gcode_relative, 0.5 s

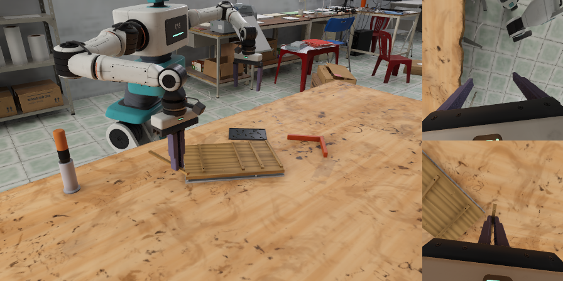R 379 -535 80, -1 0 -100, -43 -90 1, 8. L 376 299 63, 0 1 -100, -97 23 0, 116. Base. Camera 751 -1279 580, -30 84 -45, 94 34 0

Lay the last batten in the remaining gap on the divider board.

T1 G91 G1 X63.7 Y91.9 Z-4.2 A-0.2 B-0.3 C-26.0 S0.0
